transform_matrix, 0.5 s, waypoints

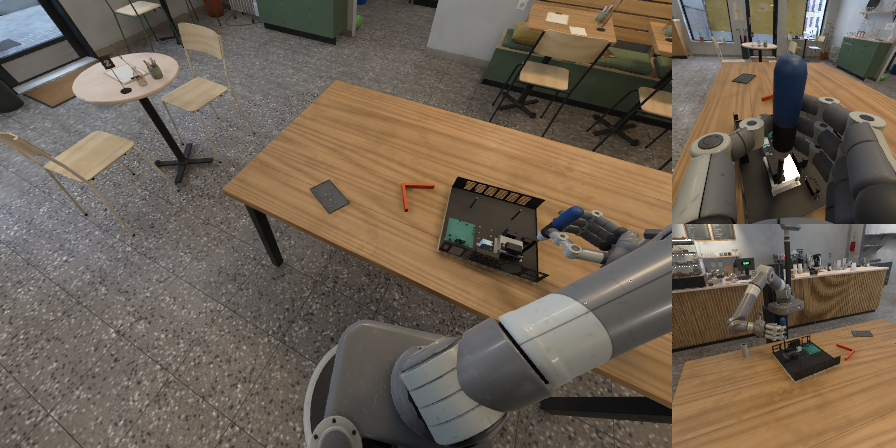R 507 -342 202, 53 82 -18, 84 -54 2, 25, tips 0 -24 175, 30 24 177, 0 25 177, -30 24 178. Base. Head 12 56. Camera 10 171 787, 55 12 -83, 21 -98 0
matrix: 0.081 0.841 0.534 0.507 0.167 -0.540 0.825 -0.342 0.983 0.022 -0.184 0.202; gripper: 0.025; thumb: 0.000 -0.024 0.175; index: 0.030 0.024 0.177; middle: 0.000 0.025 0.177; ring: -0.030 0.024 0.178
base: 0.000 0.000 0.000
head: 0.209 0.977

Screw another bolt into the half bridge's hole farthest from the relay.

matrix: 0.083 0.841 0.534 0.507 0.166 -0.540 0.825 -0.342 0.983 0.020 -0.185 0.201; gripper: 0.010; thumb: 0.000 -0.001 0.166; index: 0.030 0.013 0.173; middle: 0.000 0.012 0.174; ring: -0.030 0.009 0.173
